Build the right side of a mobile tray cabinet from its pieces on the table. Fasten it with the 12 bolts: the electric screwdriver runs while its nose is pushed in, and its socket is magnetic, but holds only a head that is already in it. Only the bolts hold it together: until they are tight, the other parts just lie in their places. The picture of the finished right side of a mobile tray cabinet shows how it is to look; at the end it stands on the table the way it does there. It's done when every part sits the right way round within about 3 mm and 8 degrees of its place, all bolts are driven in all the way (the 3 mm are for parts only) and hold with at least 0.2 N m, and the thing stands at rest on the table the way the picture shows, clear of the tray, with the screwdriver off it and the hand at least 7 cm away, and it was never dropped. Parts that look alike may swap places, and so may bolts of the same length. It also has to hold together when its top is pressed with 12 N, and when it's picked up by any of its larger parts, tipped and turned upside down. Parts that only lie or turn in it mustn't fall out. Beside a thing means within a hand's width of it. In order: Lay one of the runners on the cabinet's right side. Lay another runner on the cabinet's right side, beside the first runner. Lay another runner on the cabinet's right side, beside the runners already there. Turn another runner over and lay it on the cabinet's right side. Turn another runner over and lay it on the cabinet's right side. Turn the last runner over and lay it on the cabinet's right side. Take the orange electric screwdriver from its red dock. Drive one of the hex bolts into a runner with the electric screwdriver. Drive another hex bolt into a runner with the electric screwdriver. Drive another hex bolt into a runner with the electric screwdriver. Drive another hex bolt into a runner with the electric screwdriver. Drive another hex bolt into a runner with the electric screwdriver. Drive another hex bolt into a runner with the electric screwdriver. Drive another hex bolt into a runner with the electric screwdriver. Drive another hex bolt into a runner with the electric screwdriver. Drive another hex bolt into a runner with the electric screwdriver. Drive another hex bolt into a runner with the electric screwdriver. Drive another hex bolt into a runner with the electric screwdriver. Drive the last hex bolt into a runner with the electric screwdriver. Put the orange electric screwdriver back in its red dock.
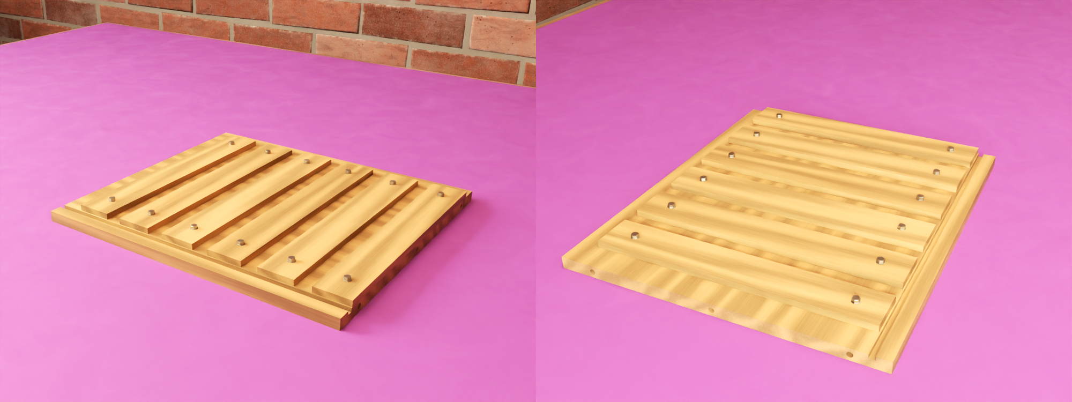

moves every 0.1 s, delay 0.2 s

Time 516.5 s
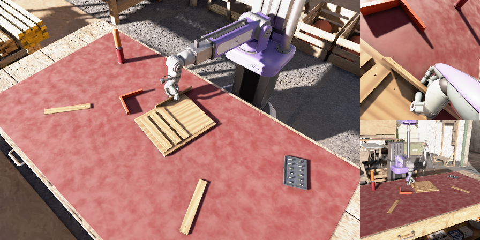C552 R491773503531585458449552568005t518531602i518567603m507534581r492530574l483531566e512716523

R497497503514500510500t499491503i498507505m499504509r500501503
R498497503514500511500t499495502i499501502r500501504
R498497502514500510500t500506499i501491497m500500499r500500499l500501500
R498498503513500509500t501511497i502487494m500498496r500499496l501500497
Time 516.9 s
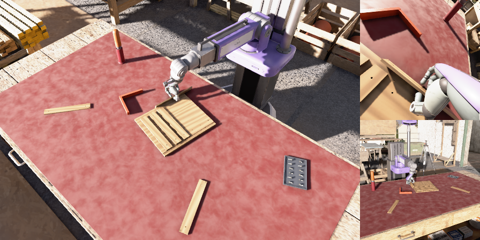C552 R490773504520594472444535575010t517527603i517569606m506536586r492531577l482532569e516717518

R498498502509500507500t502514495i503486493m500498496l502499496
R499499502505500504500t502514494i503487493m500498496r500499496l502499496
Rt501512495i502490495m500498496r500499496l501499496
Rt501512495i502490495m500499496r500499496l501499496
